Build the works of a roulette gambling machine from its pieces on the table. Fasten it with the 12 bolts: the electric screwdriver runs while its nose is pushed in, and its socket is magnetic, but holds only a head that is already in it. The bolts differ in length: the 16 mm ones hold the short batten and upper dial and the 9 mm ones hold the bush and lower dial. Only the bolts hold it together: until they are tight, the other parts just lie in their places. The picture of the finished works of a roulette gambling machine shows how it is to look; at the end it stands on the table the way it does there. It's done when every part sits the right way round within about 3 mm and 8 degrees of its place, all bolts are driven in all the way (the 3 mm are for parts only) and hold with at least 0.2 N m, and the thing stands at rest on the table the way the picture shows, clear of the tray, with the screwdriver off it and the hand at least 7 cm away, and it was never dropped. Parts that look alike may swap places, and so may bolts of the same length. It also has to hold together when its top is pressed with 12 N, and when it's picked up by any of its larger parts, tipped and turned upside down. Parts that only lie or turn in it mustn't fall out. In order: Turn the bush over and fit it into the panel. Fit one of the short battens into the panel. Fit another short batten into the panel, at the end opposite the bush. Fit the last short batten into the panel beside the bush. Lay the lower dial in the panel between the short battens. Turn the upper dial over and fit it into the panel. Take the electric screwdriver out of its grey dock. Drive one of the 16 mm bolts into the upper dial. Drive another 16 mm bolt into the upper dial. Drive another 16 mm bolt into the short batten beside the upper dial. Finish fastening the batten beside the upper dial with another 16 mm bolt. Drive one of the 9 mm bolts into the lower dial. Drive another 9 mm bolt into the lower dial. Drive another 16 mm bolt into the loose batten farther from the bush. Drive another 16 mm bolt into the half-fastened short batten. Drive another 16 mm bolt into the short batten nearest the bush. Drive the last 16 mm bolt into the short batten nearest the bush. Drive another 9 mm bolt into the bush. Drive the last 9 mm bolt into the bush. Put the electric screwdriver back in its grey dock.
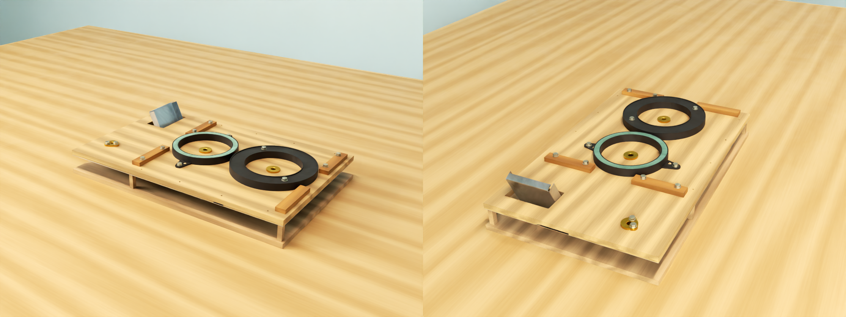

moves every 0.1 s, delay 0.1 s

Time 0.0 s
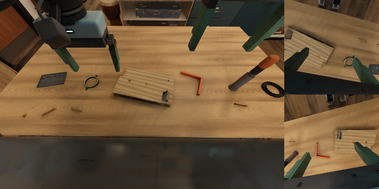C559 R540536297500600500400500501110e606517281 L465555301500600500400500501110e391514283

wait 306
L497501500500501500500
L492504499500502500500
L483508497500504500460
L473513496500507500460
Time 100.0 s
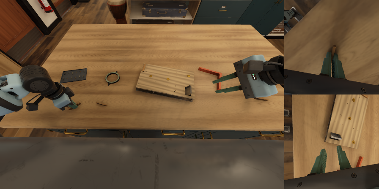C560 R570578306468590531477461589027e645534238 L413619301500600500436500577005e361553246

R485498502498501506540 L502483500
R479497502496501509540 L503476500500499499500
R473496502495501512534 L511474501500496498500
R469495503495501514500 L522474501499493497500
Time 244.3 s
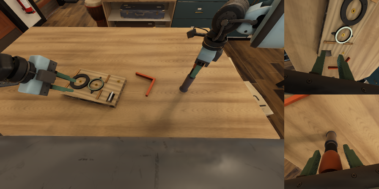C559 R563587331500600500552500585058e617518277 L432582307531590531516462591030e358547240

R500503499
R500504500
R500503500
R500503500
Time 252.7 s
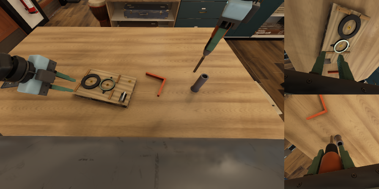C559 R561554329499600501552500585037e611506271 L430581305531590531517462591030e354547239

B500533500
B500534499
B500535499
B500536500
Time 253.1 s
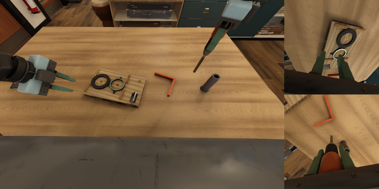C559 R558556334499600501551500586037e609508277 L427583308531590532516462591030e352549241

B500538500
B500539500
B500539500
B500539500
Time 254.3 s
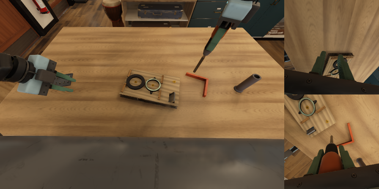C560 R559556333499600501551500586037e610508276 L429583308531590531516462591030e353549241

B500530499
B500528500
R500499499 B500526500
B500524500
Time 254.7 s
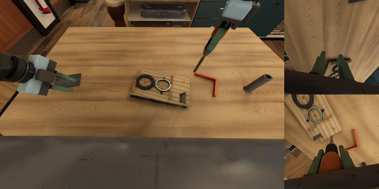C559 R557554333499600501552500586037e608506275 L426581308531590531516462591030e351547242

B500522500
B500519500
B500516500
B500513500
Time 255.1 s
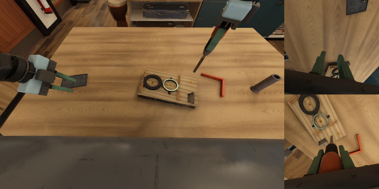C559 R558555333500600501552500586037e610507276 L428582309531590531516462591030e353548242

B500510500
B500507500
B500504500
hold
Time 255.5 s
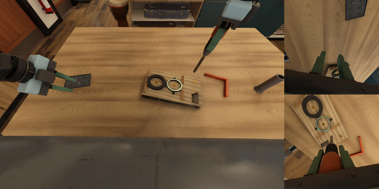C559 R560557332500600501552500585037e612508275 L430583309531590531516462591030e355550242

hold
hold
hold
hold
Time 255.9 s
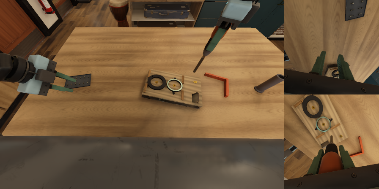C559 R561557332499600501552500585037e613508275 L430583309531590531516462591030e356550242

hold
hold
hold
hold
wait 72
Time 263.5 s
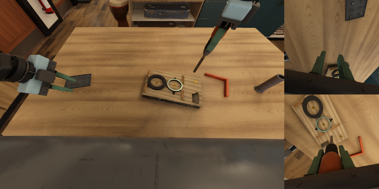C559 R561557332499600501552500585037e613508275 L430583309531590531516462591030e356550242

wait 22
L499501501
L498503504500503502500
L496506510500507504481
L493511518500513507500
L489517525500518511500
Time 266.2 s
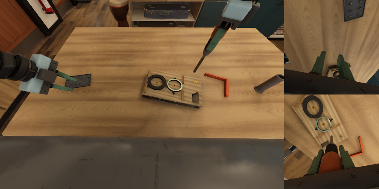C559 R561557332499600501552500585037e613508275 L429585312530591529525463590020e358552246

L485522531499522513500
L482525535499526514500
L481527534498528514500
L481528534498528514500
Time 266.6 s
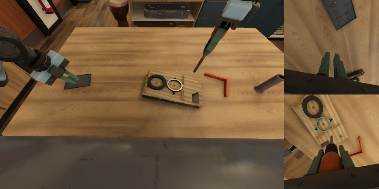C559 R561557332499600501552500585037e613508275 L422595326520596518561473574011e365560259

L482526537497528513500
L483525538496528511500
L484524536496527510500
L485522530496523509500
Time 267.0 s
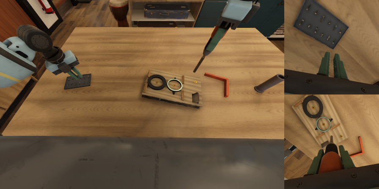C559 R561557333499600501552500585037e613508275 L413608343507600504592492538011e376563273

L488521522497517507500
L491520515498512504500
L495518509499506502500
L498514504500502501500
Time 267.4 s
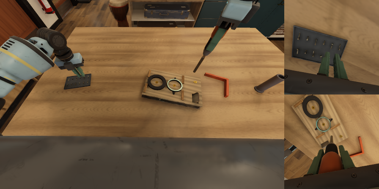C559 R561557332499600501552500585037e613508275 L410616350501600499598499519011e383565279

L499509502
L499505501
hold
hold
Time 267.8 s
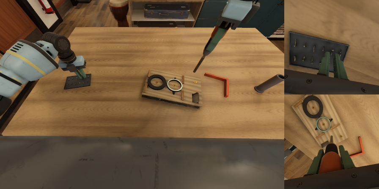C559 R561557332499600501552500585037e613508275 L409620351500600499598500519011e383566279

hold
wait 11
L500502500
L499504501501500500500
L499504500
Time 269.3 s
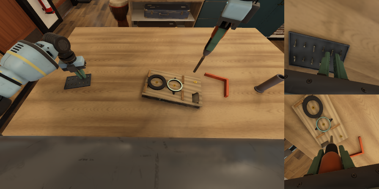C559 R561557332499600501552500585037e613508275 L409621351500600500598500519011e383566279

L500503500
hold
hold
hold
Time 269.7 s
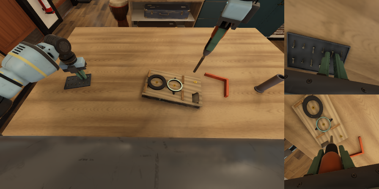C559 R561557332499600501552500585037e613508275 L409622351500600500598500519011e383566279

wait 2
L499501500
L499502499
L500503499
hold
L501502500
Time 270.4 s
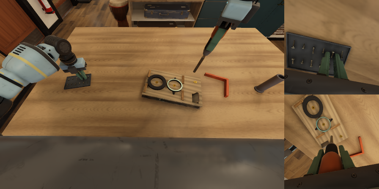C559 R561557332499600501552500585037e613508275 L409623351500600500598500519011e383567279

hold
L500502499
L500502500
L500502500e499497501
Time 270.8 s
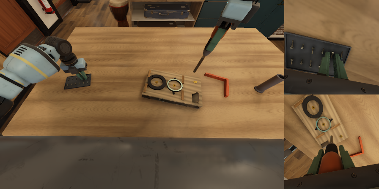C559 R561557332499600501552500585037e613508275 L409623351500600500598500519012e383567279

L500500500e500500500
hold
L500500500
hold
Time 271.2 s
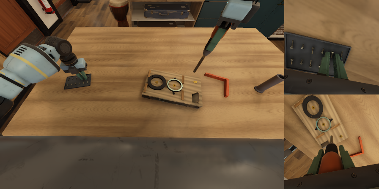C559 R561557332499600501552500585037e613508275 L409623351500600500598500519011e383567279

hold
hold
L500500500500500500489
hold
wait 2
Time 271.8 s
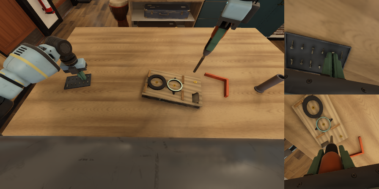C559 R561557332499600501552500585037e613508275 L409623351500600500598500519002e383567279

hold
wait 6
R497499500 L500498500
R492498499 L500494500
R482497498 L500491500
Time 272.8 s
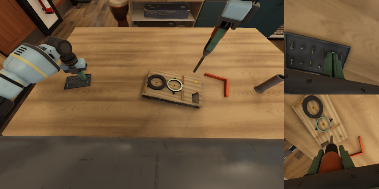C559 R560557332499600501552500585037e612508275 L410623351500600500598500519002e383567279

R470497496 L500490499
R461497495 L505489497503502498500
R455496493 L513486494507505495500
R451494491e469488513 L524486490512509491500
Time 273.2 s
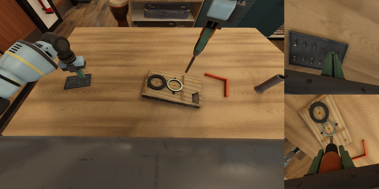C559 R546556331500600501552500585037e603506281 L411618350502600504599497517002e380566276

R448493491 L535486487518513487500
R448493491 L544487483523516486500
R448494492 L549487481526517485500
R448494493e459492509 L550487480528517486500
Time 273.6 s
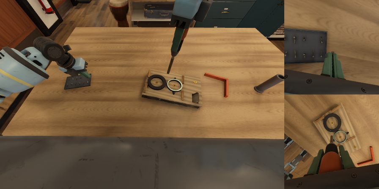C559 R523554327500600500552500585037e587502287 L427612344523593530597478492002e370568263

R446495493 L551487478529516487500
R446496492 L551486477530514489500
R449497491 L551485478532513490500
R454497492 L550484480532511491500
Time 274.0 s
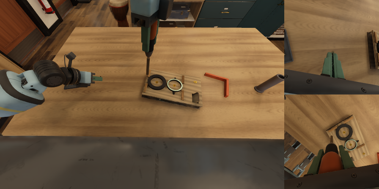C559 R499552324500600500552500585037e567500290 L449606335547567558588474460002e366573251

R459498494e463499499 L546485481530509492500
R464501496 L542486482529508493500
R473504497 L539487482529506494500
R482507497 L534490483525503495500
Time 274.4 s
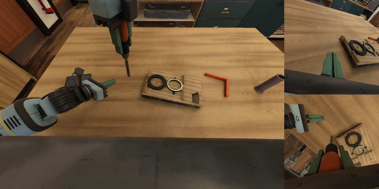C559 R482552321500600500552500585037e552501290 L469599327562530573578488439002e373590243

R491506499 L525492487518502497500
R497504500 L515495492511501498500
R500502500 L506498497505500499500
L502500499
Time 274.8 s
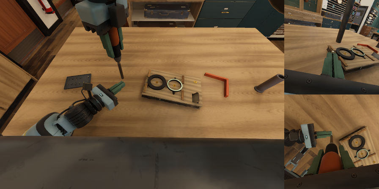C559 R478554321499600501552500585037e550502290 L478597322565510576576500435002e380600236

R500499500
hold
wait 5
L500498500
L500496500
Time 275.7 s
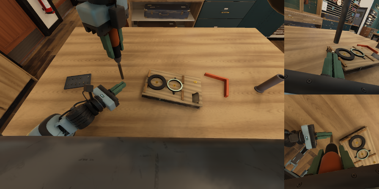C559 R478555321499600501552500585037e550502290 L479596322564509576576500435002e380600236

L500494500
L500493500
L500493500
L500493500
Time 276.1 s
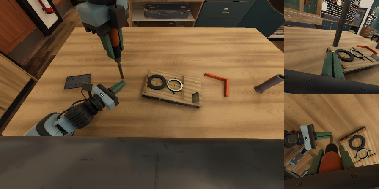C559 R478555321499600501552500585037e550502290 L479594322564509576576500435002e379599238

L500494500
L500494500
hold
hold
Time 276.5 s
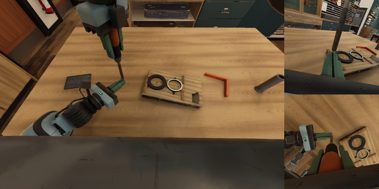C559 R478555321499600501552500585037e550502290 L479591322564509576576500435002e379598239

hold
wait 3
L500499500
L501498500
L501496500
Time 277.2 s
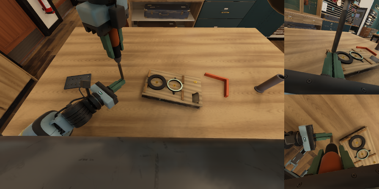C559 R478555321499600501552500585037e550502290 L479591322564510576576500435002e379598240

L500494499
L500491499
L500490500
L500492500
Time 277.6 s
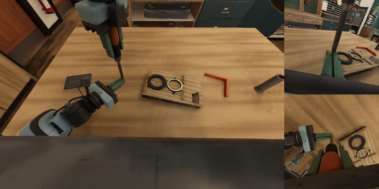C559 R478553321499600501552500585037e550501290 L479589322564511576576500436002e378597241

hold
L500499500502500499500
L501504500
L501505500
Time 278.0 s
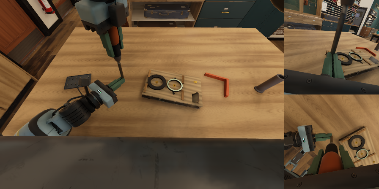C559 R479554321500600501552499585037e550501290 L479589321564509576576501435002e378597240

hold
R500500500500500501500
hold
L500500500
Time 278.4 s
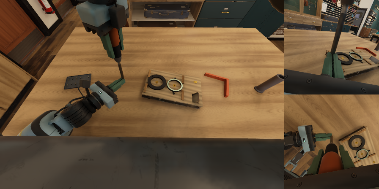C559 R479554321499600501552500585037e550502290 L479590321564509576576500435002e379598240

hold
L500500500500500500514
L500500500500500500509
hold
